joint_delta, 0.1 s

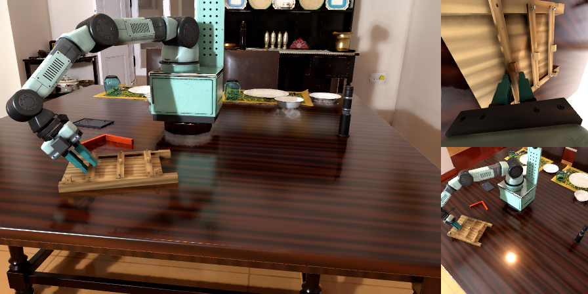R joints 31 84 17 46 10 80 -49, 535 -169 39, -22 59 -78, -27 73 63, 20. Camera 1436 313 429, -94 -12 -33, -13 99 1

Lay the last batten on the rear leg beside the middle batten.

R499507499483499510500500
